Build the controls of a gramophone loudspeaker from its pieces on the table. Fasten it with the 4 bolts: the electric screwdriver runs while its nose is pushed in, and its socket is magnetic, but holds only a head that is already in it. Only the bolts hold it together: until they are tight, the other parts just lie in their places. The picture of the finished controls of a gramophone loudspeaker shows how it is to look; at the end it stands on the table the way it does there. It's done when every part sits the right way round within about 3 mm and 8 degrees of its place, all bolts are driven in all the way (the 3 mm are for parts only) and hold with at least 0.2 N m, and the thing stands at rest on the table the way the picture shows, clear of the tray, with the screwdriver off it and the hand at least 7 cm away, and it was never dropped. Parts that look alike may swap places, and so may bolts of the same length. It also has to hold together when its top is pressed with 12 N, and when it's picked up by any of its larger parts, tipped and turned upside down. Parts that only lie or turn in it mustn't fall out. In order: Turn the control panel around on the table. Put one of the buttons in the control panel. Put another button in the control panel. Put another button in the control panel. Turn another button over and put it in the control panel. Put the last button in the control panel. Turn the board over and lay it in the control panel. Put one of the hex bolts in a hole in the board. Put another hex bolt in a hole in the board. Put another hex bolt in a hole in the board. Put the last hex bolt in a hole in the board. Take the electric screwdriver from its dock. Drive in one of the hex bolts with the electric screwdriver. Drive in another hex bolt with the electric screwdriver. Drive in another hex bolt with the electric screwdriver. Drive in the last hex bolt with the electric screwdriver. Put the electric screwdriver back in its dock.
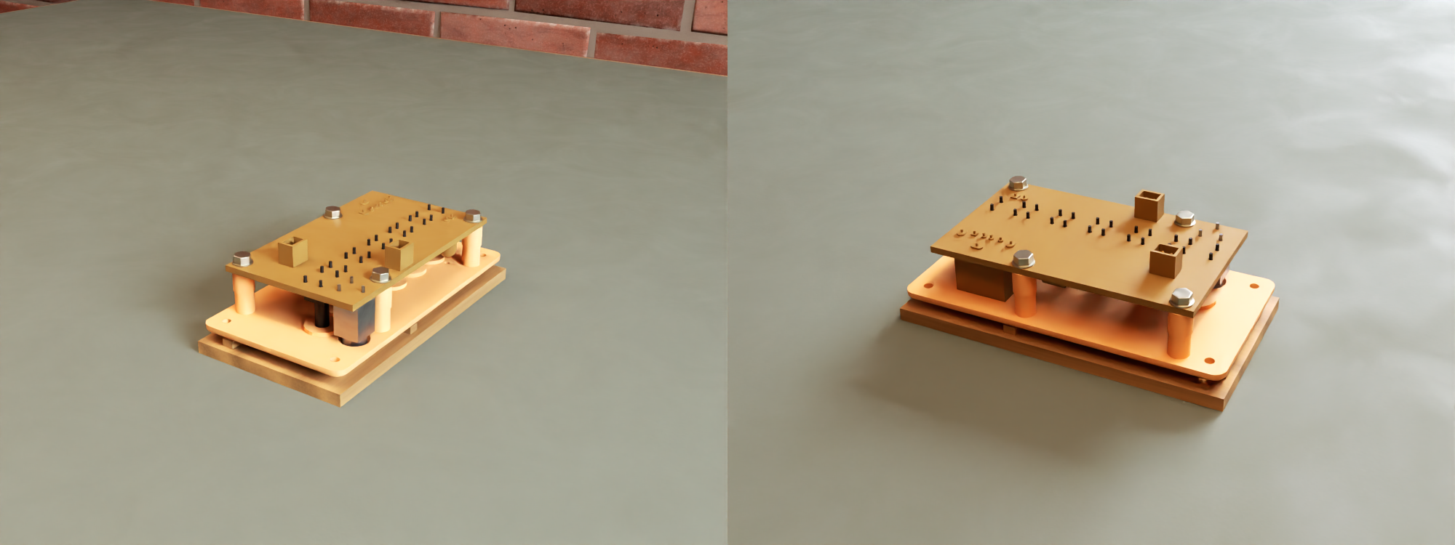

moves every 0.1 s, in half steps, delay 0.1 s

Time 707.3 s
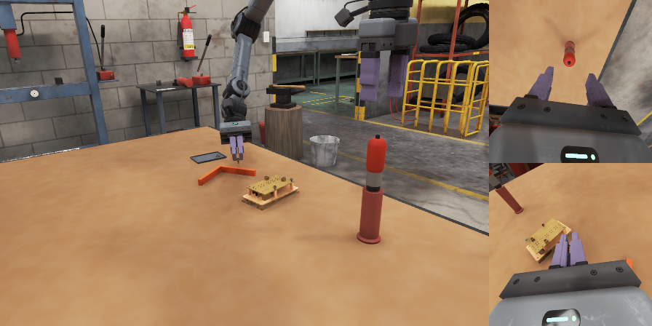C520 R494577476505537407400502495008e504492589 L562527407500600501585500553062e616434367

R514506464482500505500
R506504484
hold
hold
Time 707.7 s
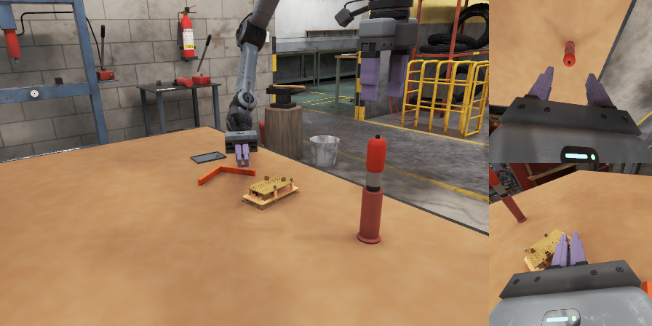C520 R496578471504529405400499495008e506496584 L562527408500600501585500553062e617434367

hold
hold
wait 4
R503502492
R506504480
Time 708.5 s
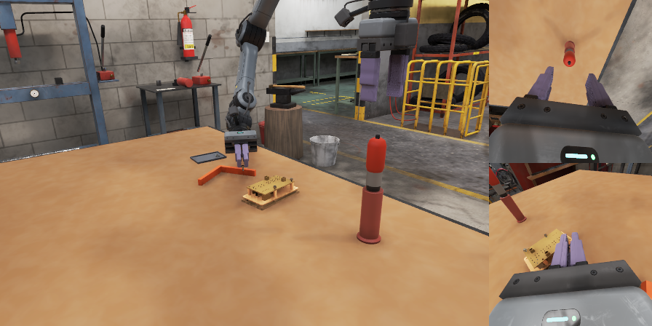C520 R496578470504530405400499495008e507496583 L562527408500600501585500553062e617434367

R511506462
R514508449
R515510452500502500500
R513514463
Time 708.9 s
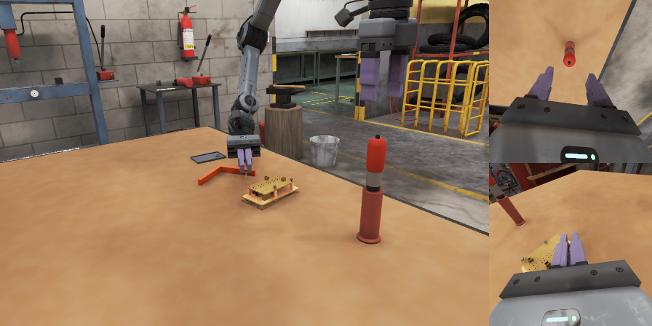C520 R499580461504529404400499496008e508499576 L562527407500600501585500553062e617434367

R507516478
R502516489
R499516497
R500512500
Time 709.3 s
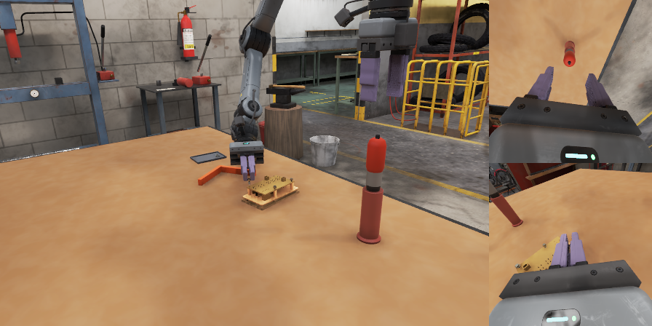C520 R500584458504529405400499496008e510501571 L562527408500600501585500553062e617434367

R500510500
R500508500
R500506500
R500504500
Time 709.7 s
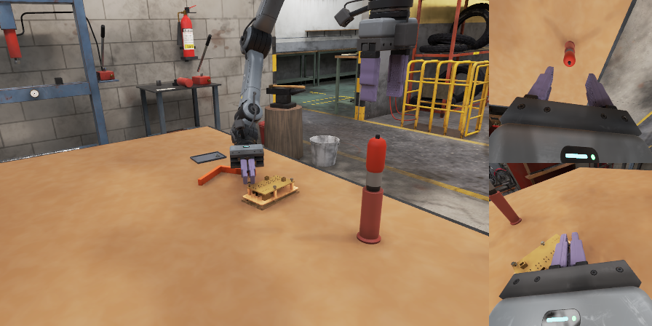C520 R500585457504529405400499496008e511502569 L562527408500600501585500553062e617434367

hold
hold
hold
hold
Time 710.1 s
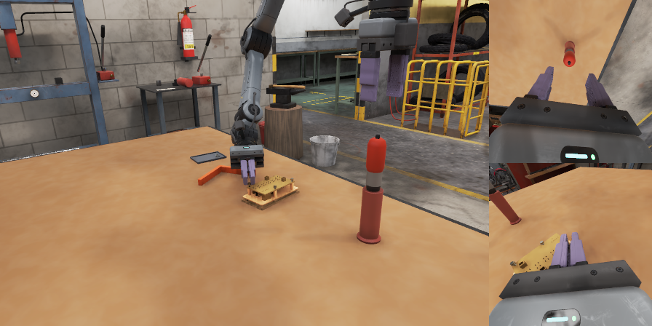C520 R500586457504530405400499496008e511502569 L562527408500600501585500553062e617434367

hold
R500500500500500500515
R500500500500500500506
hold
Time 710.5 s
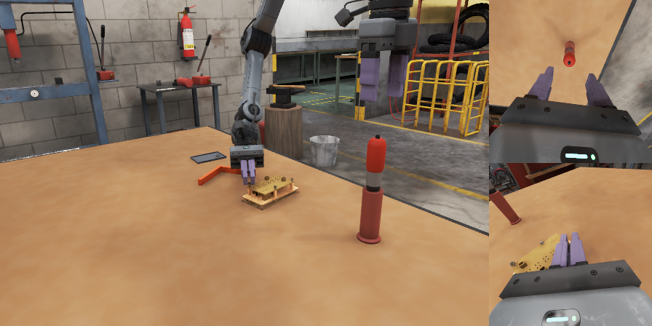C520 R500586457504530405400499496011e511502569 L562527408500600501585500553062e617434367

hold
hold
hold
hold
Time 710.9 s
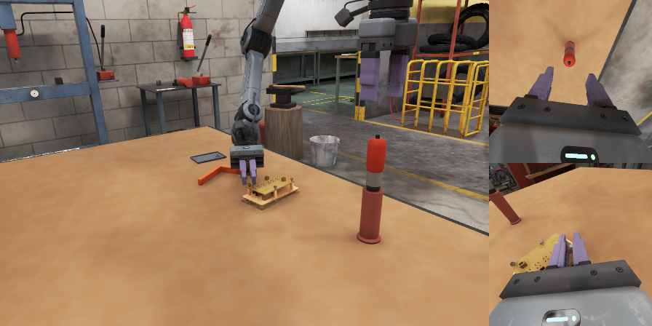C520 R500585457504529405400499496014e511502569 L562527408500600501585500553062e617434367

hold
hold
hold
hold
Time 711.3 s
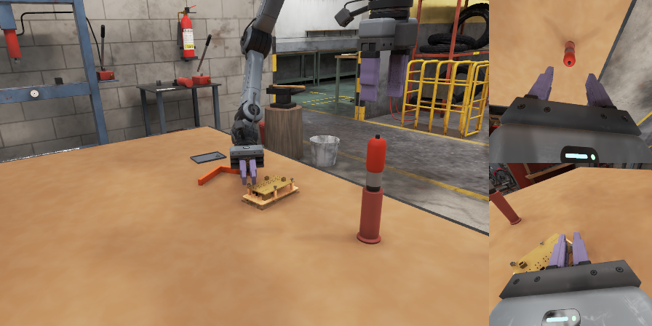C520 R500586457504529405400499496014e511502569 L562527408500600501585500553062e617434367

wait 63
R500496500
R500488500
R501478503
R498470506502502497500
R494468520508504488500
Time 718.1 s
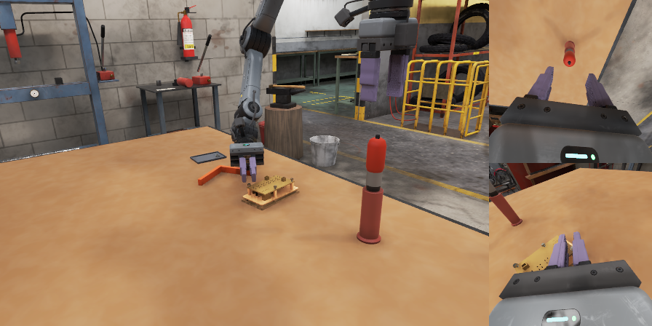C520 R500582458504530405400500496014e509500573 L562527407500600501585500553062e617434367

R490472537515508477500
R483484558525514466500
R479492572529520459500
R479496579532524456500
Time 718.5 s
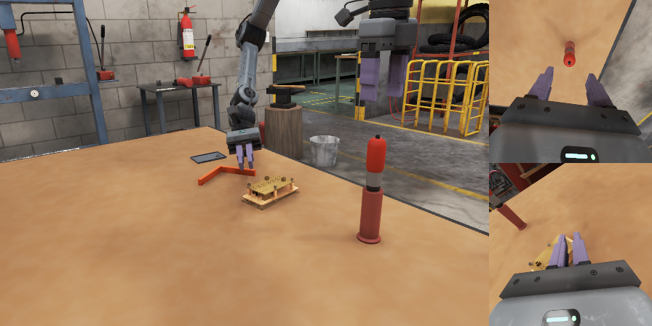C520 R497577468503543410402520507014e505493588 L562527408500600501585500553062e617434367

R477498581534526456500
R476500583536530457500
R475500582535534458500
R476502583535536461500
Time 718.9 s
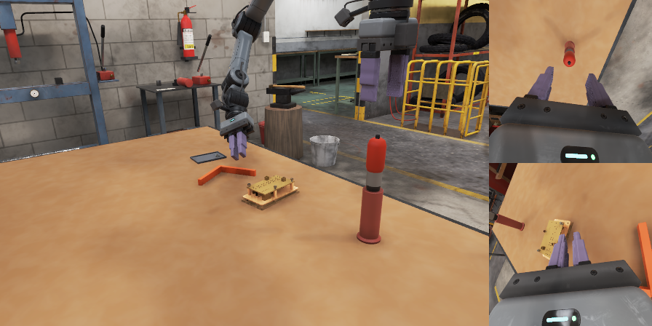C520 R491577486502565424418545536014e502484600 L562527408500600501585500553062e617434367

R478504584536538464500
R478504584534540467500
R478506584533544469500
R477508585536546471500
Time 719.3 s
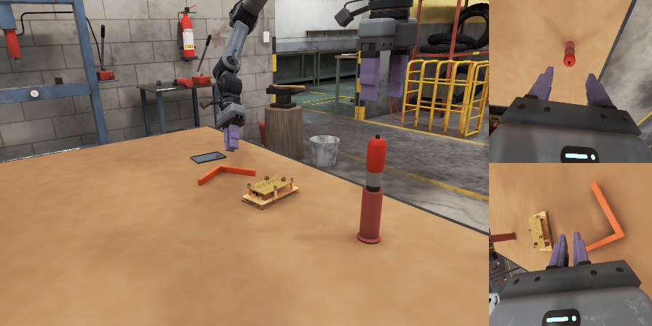C520 R486577505502582443448550570014e500477607 L562527408500600501585500553062e617434367

R477510585535546476500
R475510584533548479500
R477512585534550482500
R476514583534550484500
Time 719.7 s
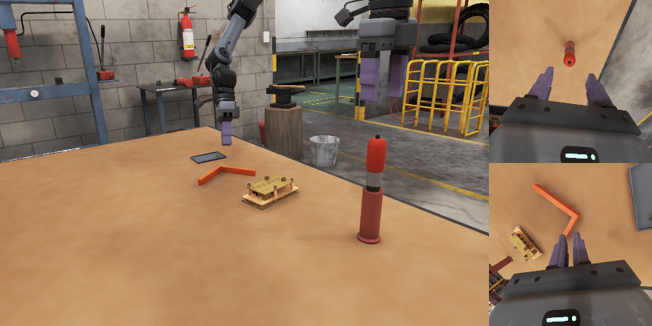C520 R481579524501594465487534593014e499473610 L562527408500600501585500553062e617434367

R477514581532550488500
R479516579532550492500
R480518573530546494500
R484524557524536497500
